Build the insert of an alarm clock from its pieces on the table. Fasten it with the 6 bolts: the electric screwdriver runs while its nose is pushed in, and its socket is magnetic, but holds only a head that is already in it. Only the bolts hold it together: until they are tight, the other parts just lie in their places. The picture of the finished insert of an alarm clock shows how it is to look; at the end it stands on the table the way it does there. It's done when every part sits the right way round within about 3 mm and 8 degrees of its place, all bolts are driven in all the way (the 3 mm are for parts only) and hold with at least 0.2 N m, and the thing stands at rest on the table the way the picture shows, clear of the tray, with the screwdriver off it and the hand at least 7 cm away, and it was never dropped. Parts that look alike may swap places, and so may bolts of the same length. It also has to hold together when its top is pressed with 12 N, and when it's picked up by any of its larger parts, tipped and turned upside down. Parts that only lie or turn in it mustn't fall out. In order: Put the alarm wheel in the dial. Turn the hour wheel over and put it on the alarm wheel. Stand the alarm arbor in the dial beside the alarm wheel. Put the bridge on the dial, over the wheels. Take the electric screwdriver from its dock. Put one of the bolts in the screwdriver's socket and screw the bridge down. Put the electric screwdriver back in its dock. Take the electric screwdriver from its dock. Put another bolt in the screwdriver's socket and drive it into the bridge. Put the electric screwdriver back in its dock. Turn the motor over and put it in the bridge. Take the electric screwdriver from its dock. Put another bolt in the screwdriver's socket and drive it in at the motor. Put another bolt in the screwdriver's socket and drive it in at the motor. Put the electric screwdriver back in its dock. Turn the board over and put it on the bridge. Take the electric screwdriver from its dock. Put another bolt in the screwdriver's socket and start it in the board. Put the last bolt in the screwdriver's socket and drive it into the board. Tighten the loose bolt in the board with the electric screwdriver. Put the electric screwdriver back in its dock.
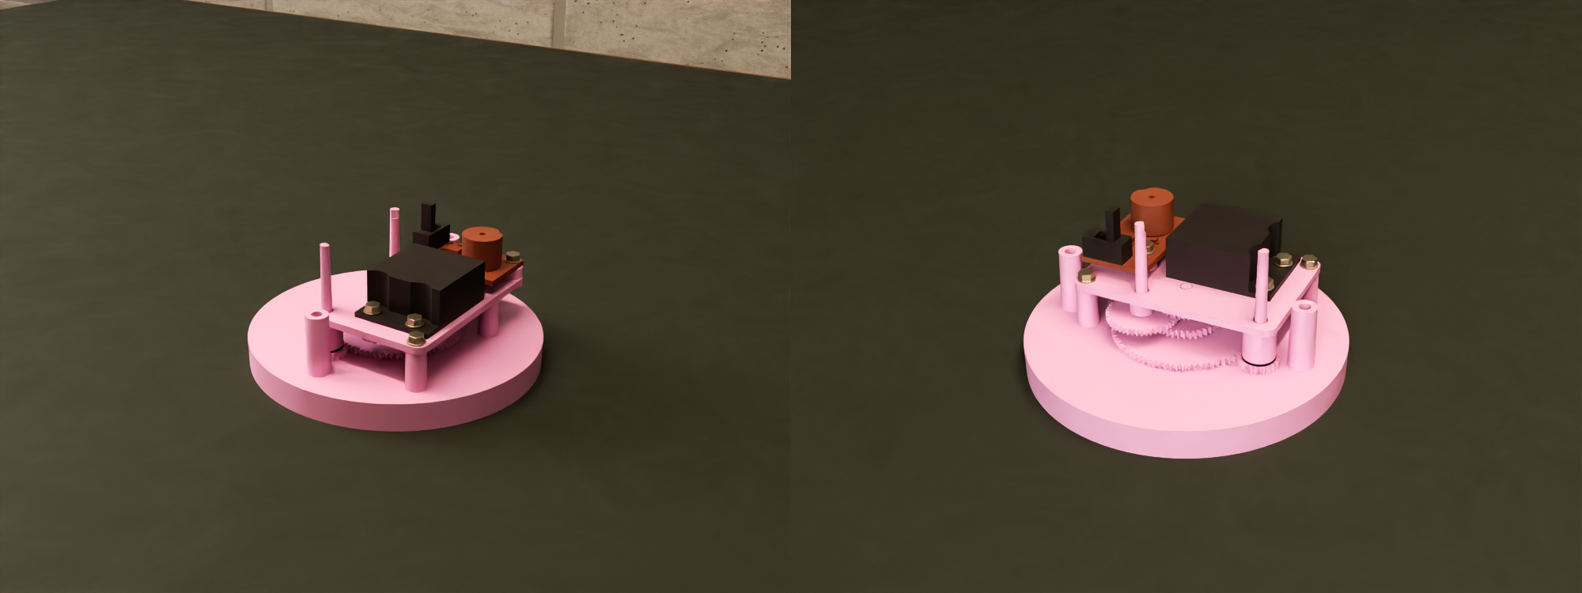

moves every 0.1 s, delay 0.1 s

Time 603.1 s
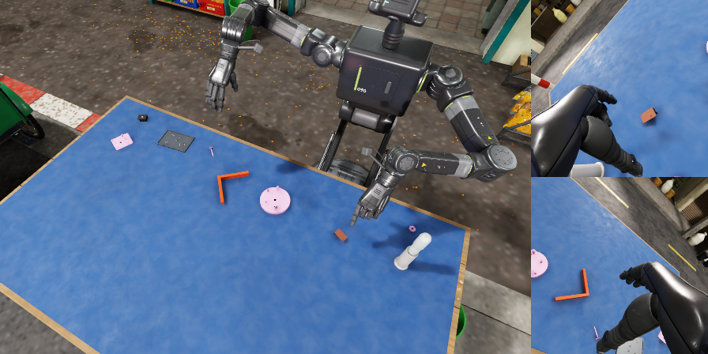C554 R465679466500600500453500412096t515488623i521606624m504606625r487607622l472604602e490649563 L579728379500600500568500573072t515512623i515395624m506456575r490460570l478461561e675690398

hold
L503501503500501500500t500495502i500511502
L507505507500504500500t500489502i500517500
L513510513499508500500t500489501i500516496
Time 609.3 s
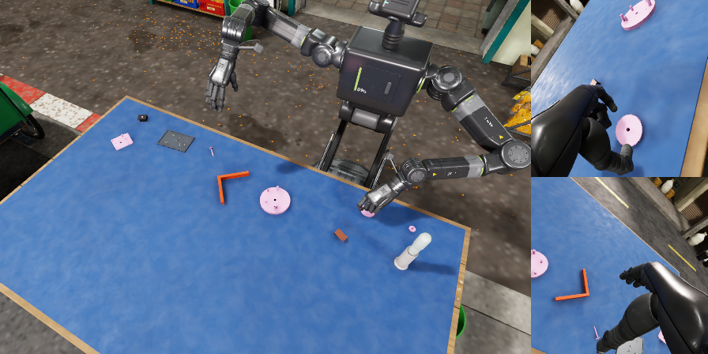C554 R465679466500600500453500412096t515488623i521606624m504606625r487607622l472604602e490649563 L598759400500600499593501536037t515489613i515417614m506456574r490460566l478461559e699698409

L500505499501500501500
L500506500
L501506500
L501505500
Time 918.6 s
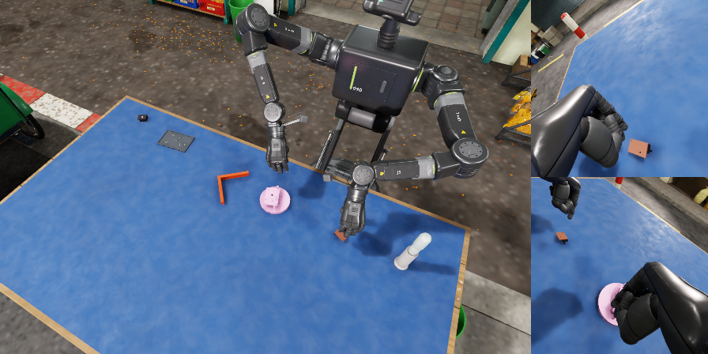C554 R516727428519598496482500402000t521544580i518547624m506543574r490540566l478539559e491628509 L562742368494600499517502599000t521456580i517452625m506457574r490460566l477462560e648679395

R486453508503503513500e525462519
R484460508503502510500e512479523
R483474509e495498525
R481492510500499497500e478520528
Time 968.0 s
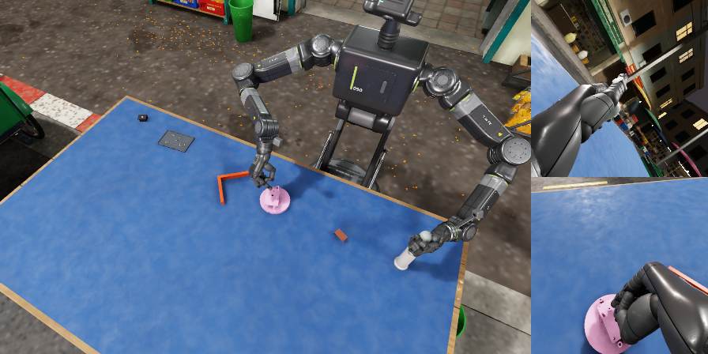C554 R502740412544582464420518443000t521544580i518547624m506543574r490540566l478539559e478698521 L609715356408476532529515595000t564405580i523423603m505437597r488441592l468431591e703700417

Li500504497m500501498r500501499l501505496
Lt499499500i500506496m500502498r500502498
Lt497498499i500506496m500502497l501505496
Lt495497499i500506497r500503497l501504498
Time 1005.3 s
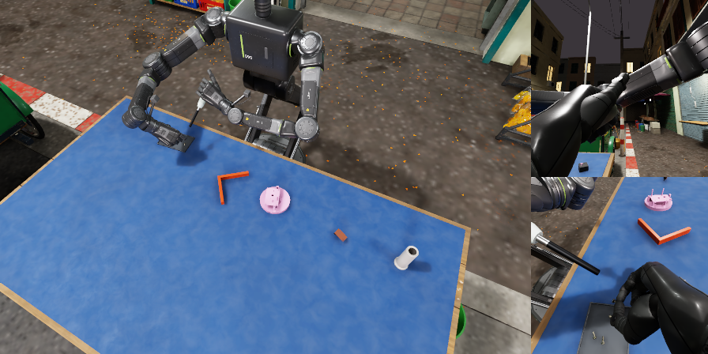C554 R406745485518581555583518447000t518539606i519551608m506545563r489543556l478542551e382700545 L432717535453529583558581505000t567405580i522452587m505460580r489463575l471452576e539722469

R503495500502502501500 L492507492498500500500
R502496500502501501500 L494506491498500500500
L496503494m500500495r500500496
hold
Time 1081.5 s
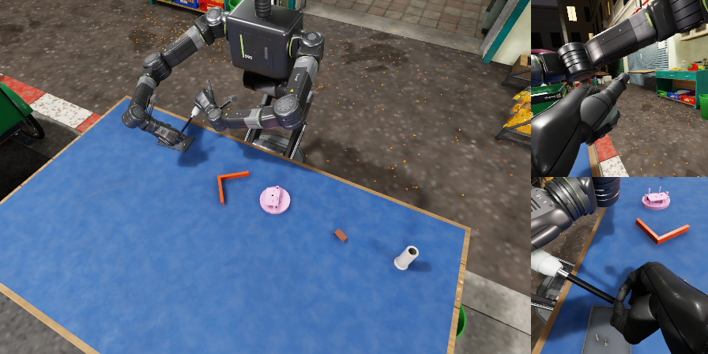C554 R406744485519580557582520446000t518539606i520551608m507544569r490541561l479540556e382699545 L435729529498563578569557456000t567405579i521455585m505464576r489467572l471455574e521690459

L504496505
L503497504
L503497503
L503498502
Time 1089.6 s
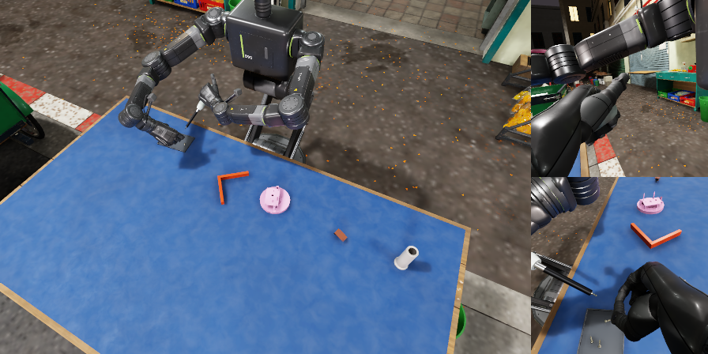C554 R407740480520580556580519444000t518539615i518554618m506544567r490541560l478541554e383696541 L441724531496561579571557459000t567405579i521455585m505464576r489467572l471455574e528688456

R526501480496508499500t498461504r500499505l500500503 L521490465509493499500
R530500477496509499500t499480498i501517497l500500502 L524488460510492499500
R532500475495510499500t500492498l501499502 L525487458511491498500
R534502474495510499500i500503499 L524487457511490498500
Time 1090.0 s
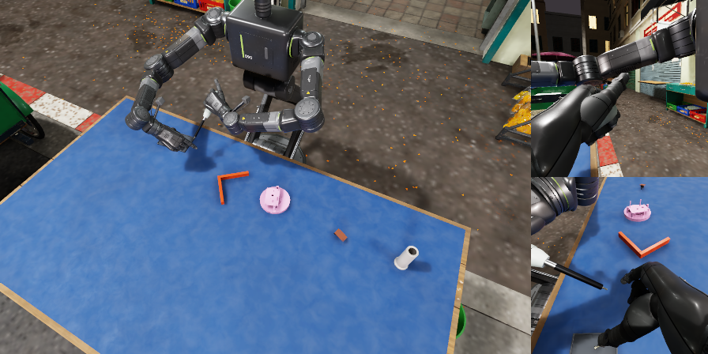C554 R418741471528583549574515434066t516492624i515602625m506544574r490540566l478540558e387699538 L449720516488550586576561475000t567405579i521455585m505464576r489467571l471455574e545690455

R534503474495510499500e510505491 L523487457511490498500
R535502474494510498500t500499500 L523487457511491499500
R535500474494510498500 L523488456511491499500
R535500473495510499500 L523488455511491498500
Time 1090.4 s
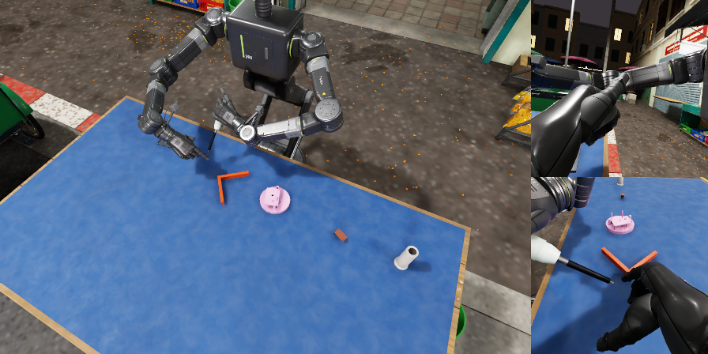C554 R432742459536585538564508423069t515489623i515604624m506544574r490540566l479539559e391701534 L458715498477535591579561497000t567405579i521455585m505464576r489467571l471455574e561691456

R536500473495510499500 L523489456512490498500m500500495e526496506
R534502473494510499500 L524490458512490498500
R533503473494510498500 L523489458511491498500
R532503472494511498500e517503487 L521488457511491498500i500501495m500500494
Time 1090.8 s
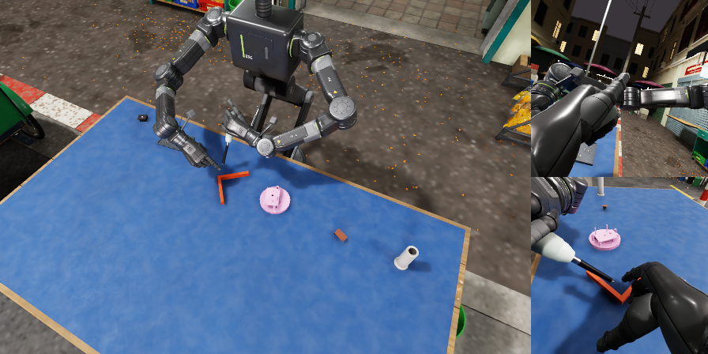C554 R447743446541587527552501415069t515489623i515604624m506544574r490540566l479539559e398704528 L467710479464520591580557519000t567405579i521455585m505464576r489467571l471455574e572690459

R532502473495511499500 L521487458511491498500
R533501475495510499500 L523486459511490498500
R534501475494510499500 L523485460511491499500
R535501474494510498500 L523485459511491498500
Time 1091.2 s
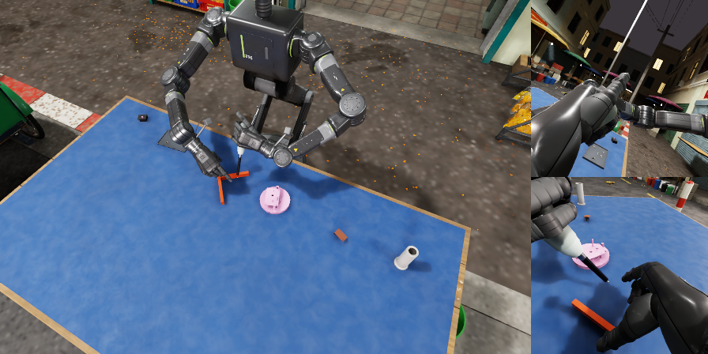C554 R461744434546587514539494408069t515489623i515604624m506544574r490540566l479539559e407704523 L476704460452506588578550539000t567405579i521455585m505465576r489467571l471456574e580688462

R535501474494510498500 L522486459511491498500
R535502475495510499500 L523486458511490498500l500501498
R534502476495510499500e526494485 L524487460511490498500
R533502478494510499500e525488484 L525487461511490498500e509493504
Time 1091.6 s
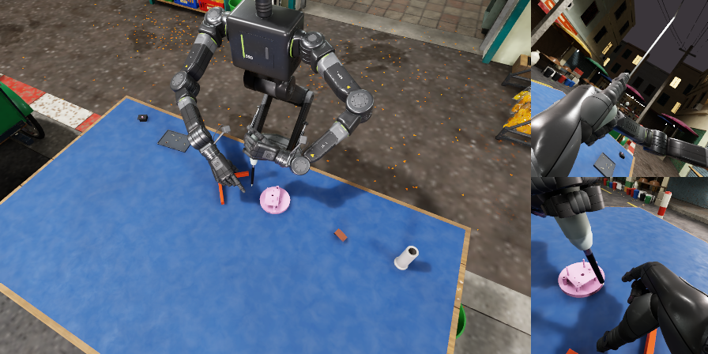C554 R476745422549587501526487404069t515489623i515604624m506544574r490540566l479539559e418704517 L486699442441493580572539557000t567405579i521455585m505465576r489467571l471456574e585687464

R530501482495509499500e523486486 L524487461511490498500r499499495
R525501489496507499500 L522485462511491498500i500501495
R521504496497505500500 L520486463511491498500
R518505504 L518488465510491498500
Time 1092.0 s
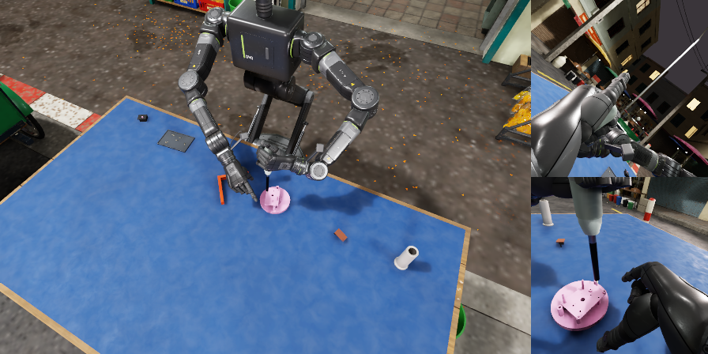C554 R488747414550586490514481403069t515489623i515604624m506544574r490540566l479539559e426701512 L495693424430482569564526572000t567405579i521456584m505465575r489468571l471456573e588684465

R517506510499501500500 L513496473507493498500
R517507515 L509504483504495499500
R515507516 L503512494
R511505513 L500515500501499500500
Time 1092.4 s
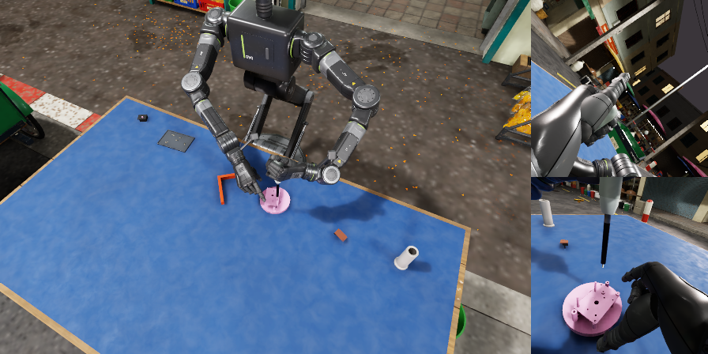C554 R496750419550586489513480403069t515489623i515604624m506544574r490540566l479539559e426702513 L500694413424477560557518580000t567405579i521456584m505465575r489468571l471456573e587685465

R507503509 L498512503
hold
L499499502499500499500
hold
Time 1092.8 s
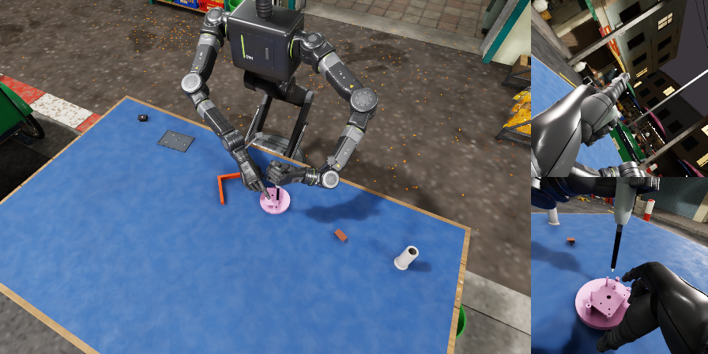C554 R498752420550586489513480403069t515489623i515604624m506544574r490540566l479539559e425703514 L500698413423476560557517580000t567405579i521456584m505465575r489468571l471456573e586687465

hold
hold
hold
hold
hold
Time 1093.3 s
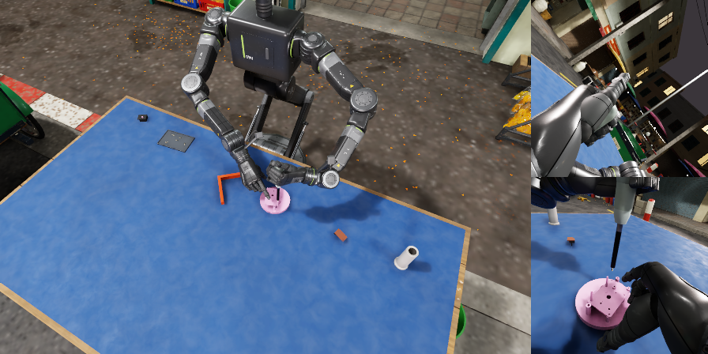C554 R498752420550586489513480403069t515489623i515604624m506544574r490540566l479539559e425703513 L500698413423476560557517580000t567405579i521456584m505465575r489468571l471456573e586687465

hold
hold
hold
R500499502
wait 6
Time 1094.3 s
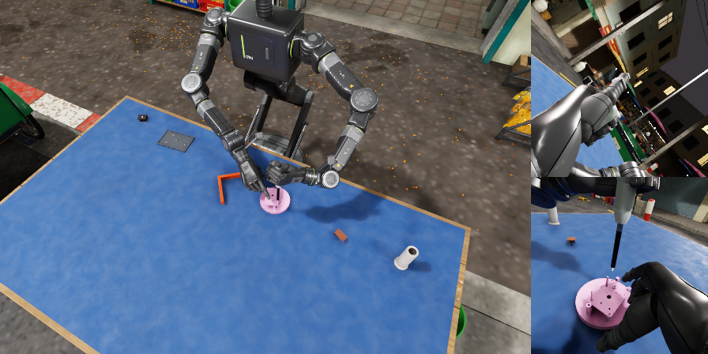C554 R498752421550586489513480403069t515489623i515604624m506544574r490540566l479539559e426703514 L500698413423476560557517580000t567405579i521456584m505465575r489468571l471456573e586686465

hold
hold
hold
hold
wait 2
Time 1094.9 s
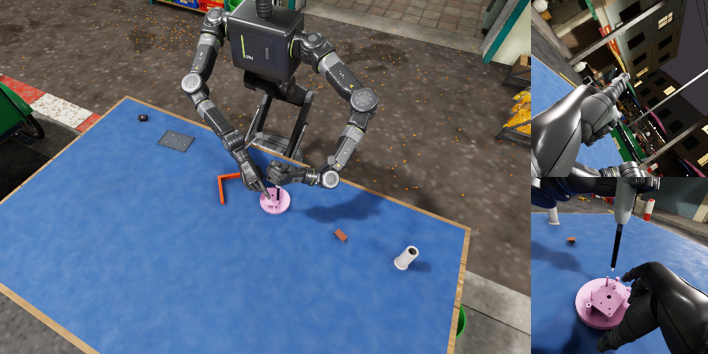C554 R498752421550586489513480403069t515489623i515604624m506544574r490540566l479539559e426703514 L500698413423476560557517580000t567405579i521456584m505465575r489468571l471456573e586686465

hold
hold
hold
hold
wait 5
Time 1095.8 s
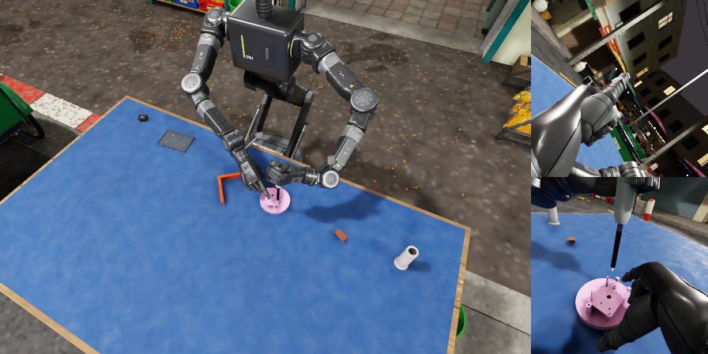C554 R498752421550586489513480403069t515489623i515604624m506544574r490540566l479539559e425703514 L500698413423476560557517580000t567405579i521456584m505465575r489468571l471456573e586686465

hold
hold
hold
hold
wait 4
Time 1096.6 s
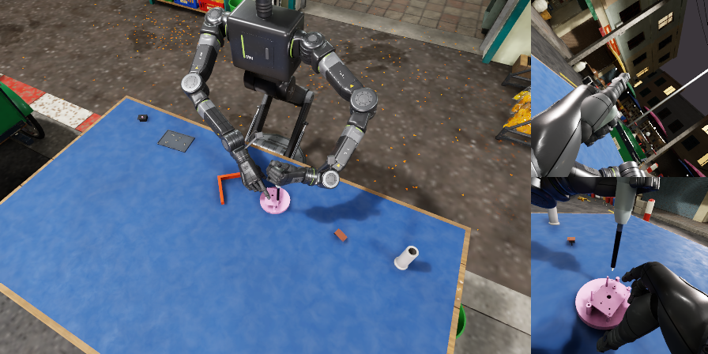C554 R498752421550586489513480403069t515489623i515604624m506544574r490540566l479539559e425703514 L500698413423476560557517580000t567405579i521456584m505465575r489468571l471456573e586686465

R500499502 L500499502
R499501502 L499504501
R499503502 L499508501
R499504502 L498509501
R500504503500500499500 L498508502
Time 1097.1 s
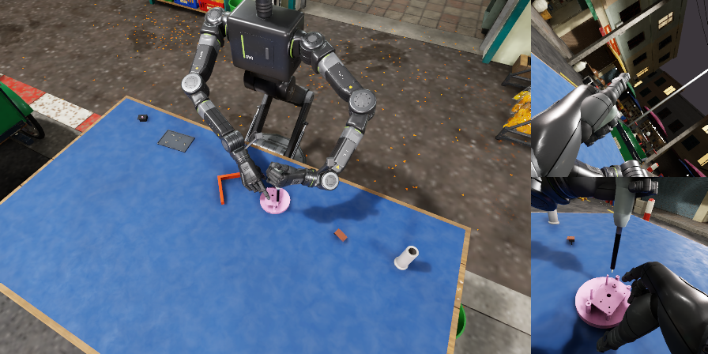C554 R498753421550586489513480403069t515489623i515604624m506544574r490540566l479539559e426704514 L500701413423476560557517580000t567405579i521456584m505465575r489468571l471456573e585688464

R500504503 L498507502
R499502503 L499505502
hold
R500499502
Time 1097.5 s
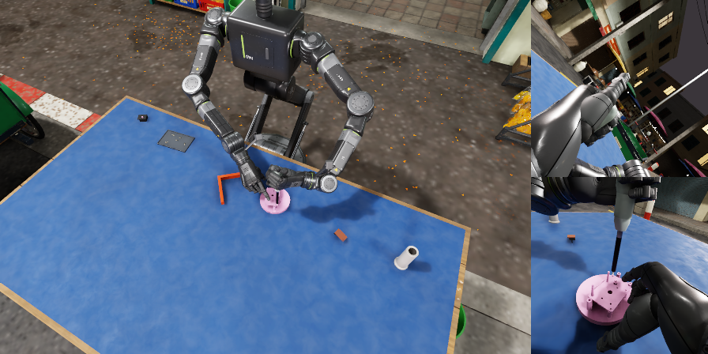C554 R498755421551585489513480403069t515489623i515604624m506544574r490540566l479539559e426705514 L500704413423476560557517580000t567405579i521456584m505465575r489468571l471456573e584690464

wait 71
L499499502
L499500502
L499500502
L499499502
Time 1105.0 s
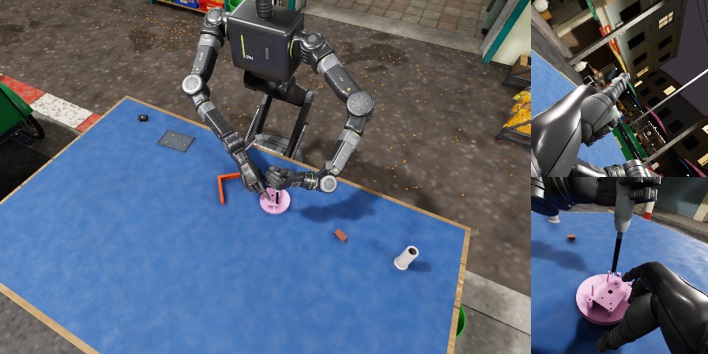C554 R498755421551585489513480403069t515489623i515604624m506544574r490540566l479539559e426705514 L499705413423476560557517580000t567405579i521456584m505465575r489468571l471456573e584690464

L499499502
hold
L499499501
hold
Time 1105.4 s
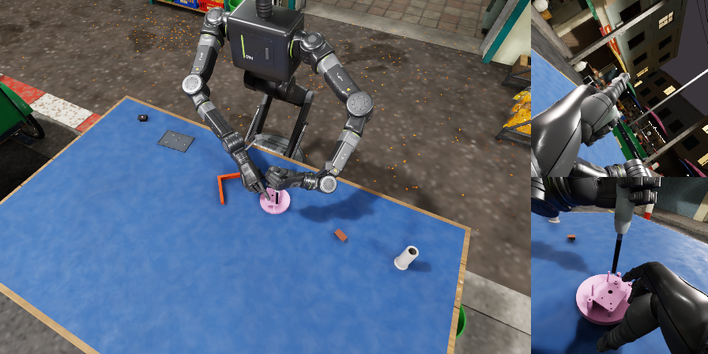C554 R498755421551585489513480403069t515489623i515604624m506544574r490540566l479539559e426705514 L499705413423476560557517580000t567405579i521456584m505465575r489468571l471456573e584690464

L500499502
hold
L500499502
L500499502
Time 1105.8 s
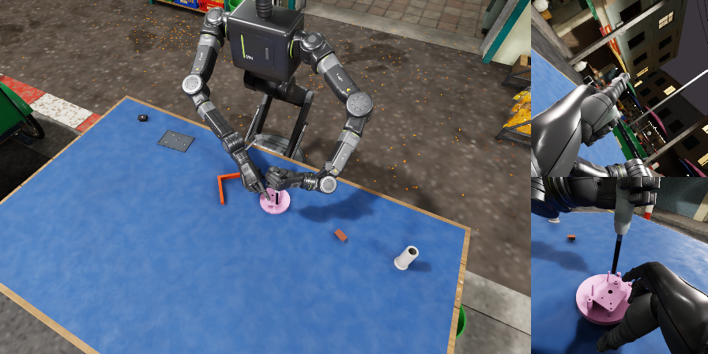C554 R498755421551585489513480403069t515489623i515604624m506544574r490540566l479539559e426705514 L499705413423476560557517580000t567405579i521456584m505465575r489468571l471456573e584690464

L499499502
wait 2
L499498502
L498499501
hold
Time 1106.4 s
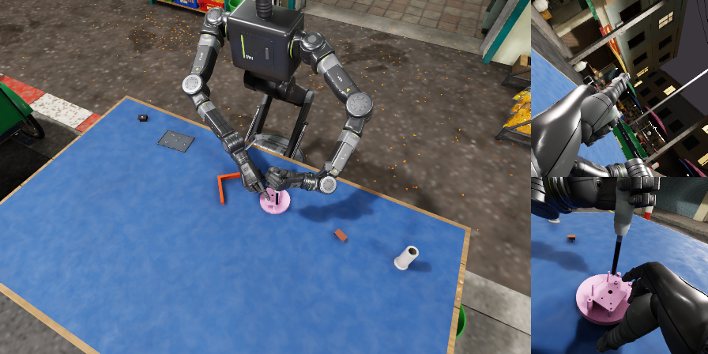C554 R498755421551585489513480403069t515489623i515604624m506544574r490540566l479539559e426705514 L499706413423476560557517580000t567405579i521456584m505465575r489468571l471456573e583691464

L500498501
L501498501
L500499502
hold
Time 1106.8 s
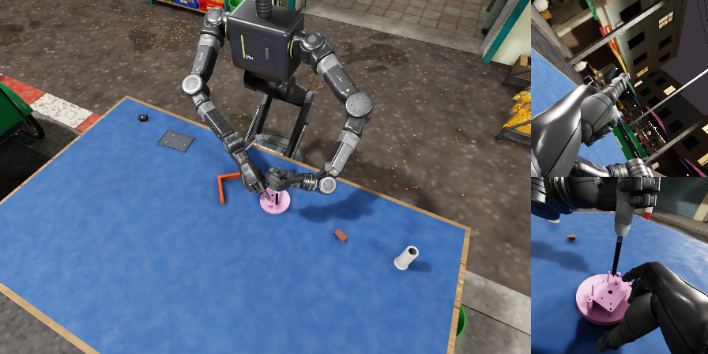C554 R498755421551585489513480403069t515489623i515604624m506544574r490540566l479539559e426705514 L499706413423476560557517580000t567405579i521456584m505465575r489468571l471456573e583691464

L499499502
L499500501
hold
L500498502
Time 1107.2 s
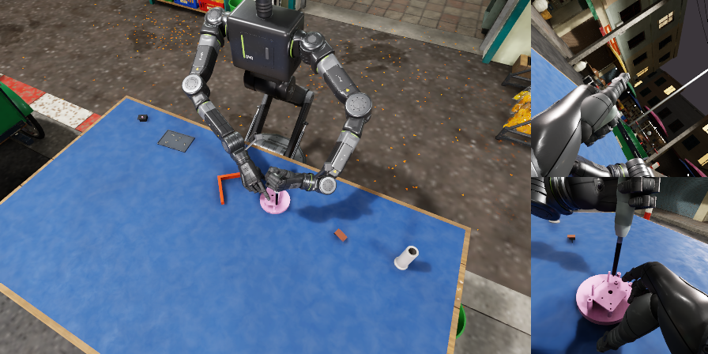C554 R498755421551585489513480403069t515489623i515604624m506544574r490540566l479539559e426705514 L499706413423477560557517580000t567405579i521456584m505465575r489468571l471456573e583691464

hold
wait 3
L499498501
hold
hold
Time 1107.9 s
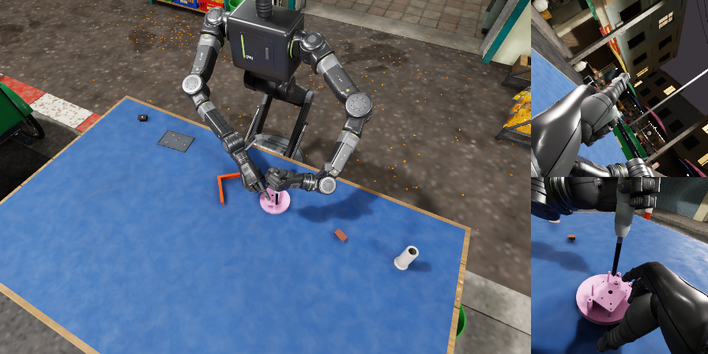C554 R498755421551585489513480403069t515489623i515604624m506544574r490540566l479539559e426705514 L499706413423476560557517580000t567405579i521456584m505465575r489468571l471456573e583691464

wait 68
L500501502
L500503502
L499506502
L499508501
L499509501r500499495
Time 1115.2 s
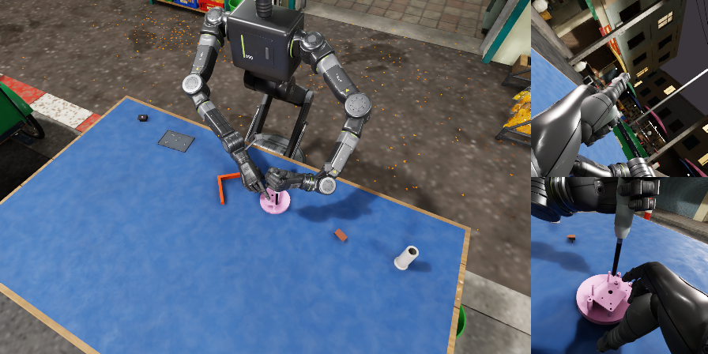C554 R498755421551585489513480403069t515489623i515604624m506544574r490540566l479539559e426705514 L499707413423477560557518580000t567405579i521456584m505465575r489468571l471456573e582692464

L500509501
L500510501
L500511501
L500512500
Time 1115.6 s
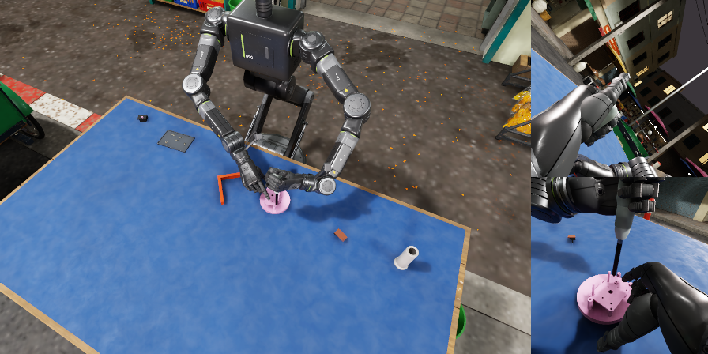C554 R498755422551585489513479403069t515489623i515604624m506544574r490540566l479539559e426705514 L499708413423478560557518580000t567405579i521456584m505465575r489468571l471456574e582692463

L500512500
L500513500
hold
hold
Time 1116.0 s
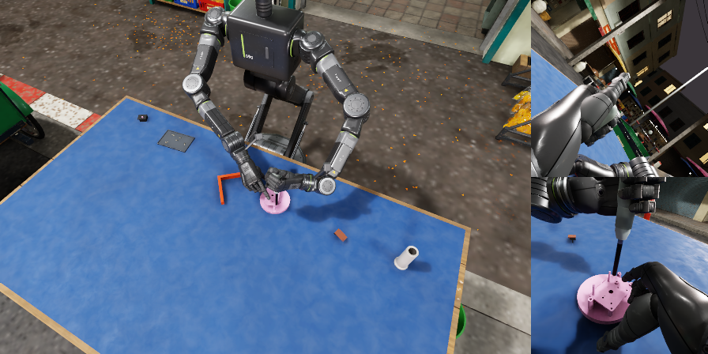C554 R498755422551585489513479403069t515489623i515604624m506544574r490540566l479539559e426706514 L499708413423478560557518580000t567405579i521456584m505465575r489468571l471456574e581692463

hold
hold
hold
L501513500
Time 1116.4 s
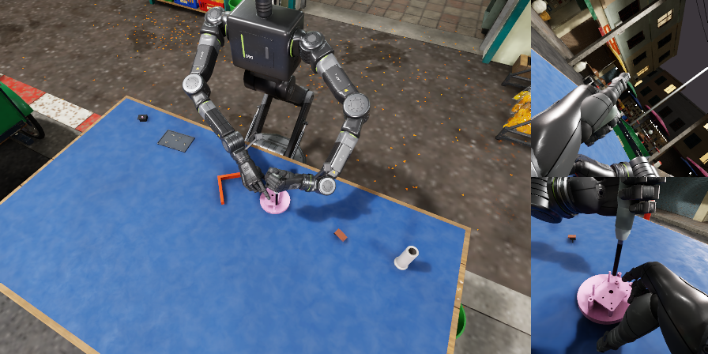C554 R498755422551585489513479403069t515489623i515604624m506544574r490540566l479539559e426706514 L499708413423478560557518580000t567405579i521456584m505465575r489468571l471456574e581692463

hold
hold
hold
hold
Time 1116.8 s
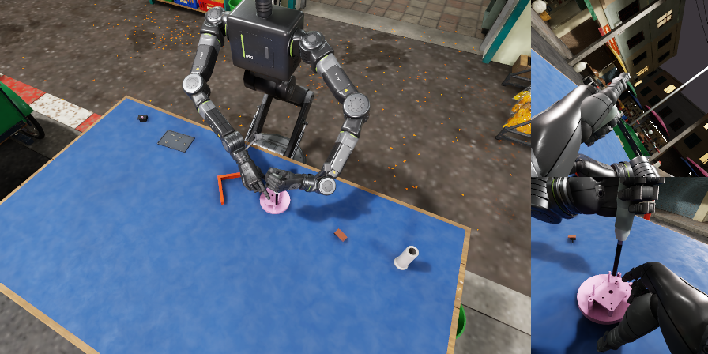C554 R498755422551585489513479403069t515489623i515604624m506544574r490540566l479539559e426705514 L499708413423478560557519580000t568405579i521456584m505465575r489468571l471456574e581692463

hold
L500513500
hold
hold
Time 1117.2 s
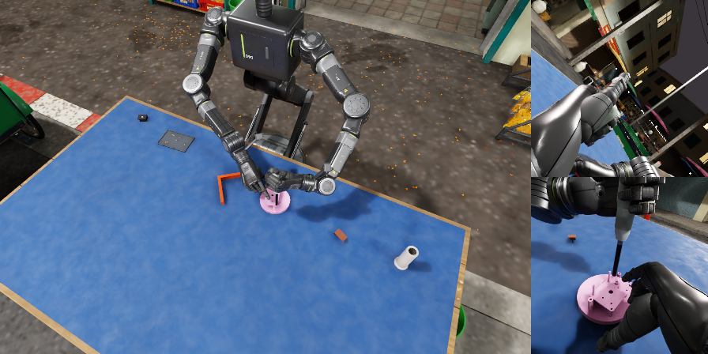C554 R498754422551585489513479403069t515489623i515604624m506544574r490540566l479539559e426705514 L499708413423478560557519580000t568405579i521456584m505465575r489468571l471456574e581692463

hold
hold
hold
L501513500
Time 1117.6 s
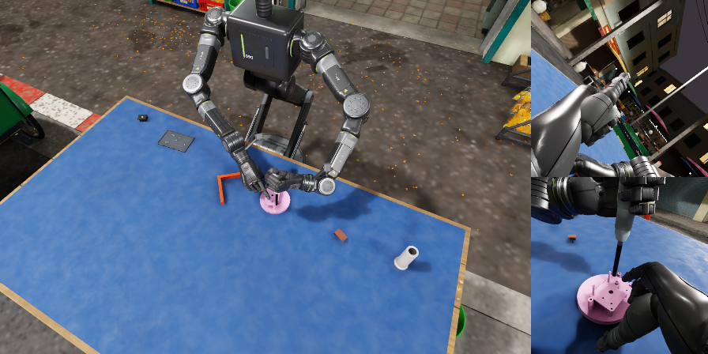C554 R498755422551585489513479403069t515489623i515604624m506544574r490540566l479539559e426705514 L499708413423478560557518580000t568405579i521456584m505465575r489468571l471456574e581692463

hold
hold
hold
L500513499
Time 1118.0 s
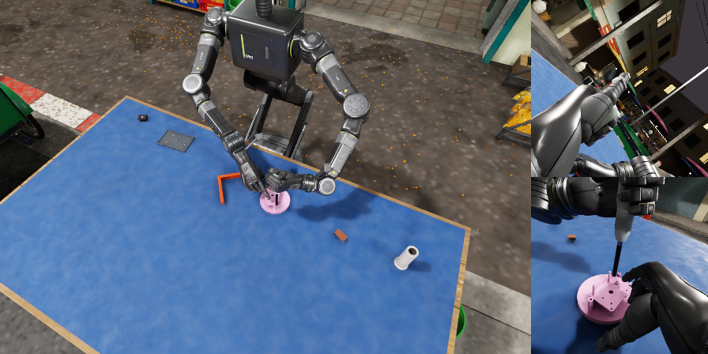C554 R498754422551585489513479403069t515489623i515604624m506544574r490540566l479539559e426705514 L499709413423478560557519580000t568405579i521456584m505465575r489468571l471456574e581693463

hold
L500513500
hold
hold
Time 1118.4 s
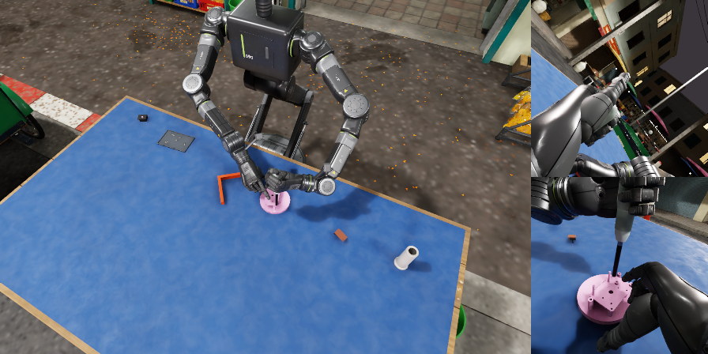C554 R498754422551585489513479403069t515489623i515604624m506544574r490540566l479539559e426705514 L499709413423478560557518580000t568405579i521455584m505465575r489468571l471456574e581693463

hold
hold
L501513500
hold
